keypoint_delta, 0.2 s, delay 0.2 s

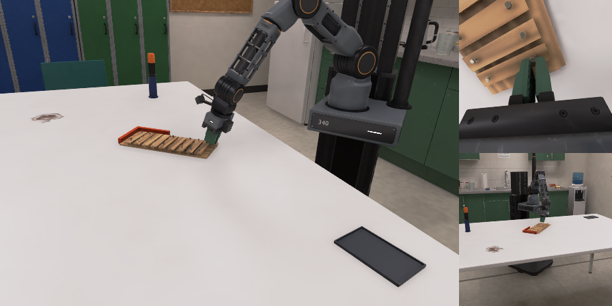R -46 434 1077, -29 94 17, 52 0 85, 6. Base. Camera 469, 1 41 91, 100 -3 0

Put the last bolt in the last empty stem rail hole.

R503501500503500505497500495 B500500500
